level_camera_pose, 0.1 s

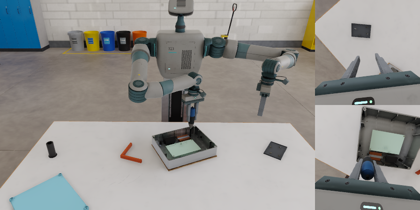R 205 742 1255, -1 100 -1, -92 -1 -39, 37. L 574 638 1158, 0 100 0, -43 0 -90, 60. Base. Camera 896, 0 46 89, 100 1 0
R551685564499600499408499461037 L644659539500600500457500410060 B500500500

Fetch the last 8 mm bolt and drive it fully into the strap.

R551686564500600499408499462000
